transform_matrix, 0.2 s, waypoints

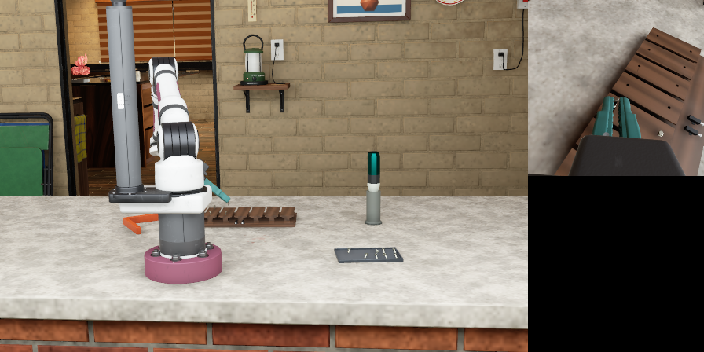R 506 -11 58, 32 -67 -67, -89 -46 4, 6. Camera -1460 -347 487, 98 11 -18, 11 -99 -2
matrix: 0.341 -0.885 0.317 0.506 -0.582 -0.463 -0.668 -0.011 0.738 0.043 -0.673 0.058; gripper: 0.006

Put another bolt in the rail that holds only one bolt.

matrix: 0.342 -0.884 0.319 0.506 -0.584 -0.466 -0.665 -0.012 0.736 0.042 -0.675 0.055; gripper: 0.000
